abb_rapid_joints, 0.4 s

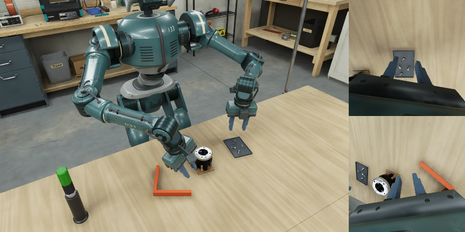R joints 73 28 -79 68 89 -72 16, 580 -118 81, 5 34 -94, 35 -89 -30, 30. L joints 58 36 -62 94 69 -102 25, 463 179 77, -10 -1 -100, 42 90 -5, 44. Torso joints 360. Base. Camera 1119 -418 721, -75 35 -56, 46 89 -5
T_ROB_R: MoveAbsJ [73.4,28.3,-79.4,67.7,89.4,-72.2,16.1], vmax, fine, tool0;
T_ROB_R: g_MoveTo 29.7;
T_ROB_L: MoveAbsJ [58.1,35.8,-61.7,94.0,69.5,-102.4,25.4], vmax, fine, tool0;
T_ROB_L: g_MoveTo 44.4;
Set_torso [360.1];
Set_base [0.0,0.0,0.0];

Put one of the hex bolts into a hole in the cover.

T_ROB_R: MoveAbsJ [73.3,28.3,-79.4,67.7,89.4,-72.2,16.1], vmax, fine, tool0;
T_ROB_L: MoveAbsJ [63.6,29.9,-74.0,86.0,69.3,-103.3,9.3], vmax, fine, tool0;
